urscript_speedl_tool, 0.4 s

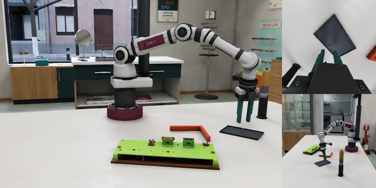R 420 337 1131, 3 98 18, -98 6 -17, 29. Camera 385, 0 20 98, 100 -1 0

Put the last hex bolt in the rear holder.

speedl(in_tool([0.006, 0.002, 0.031, 0.00, 0.00, 0.00]), a=5)
rq_move(216)
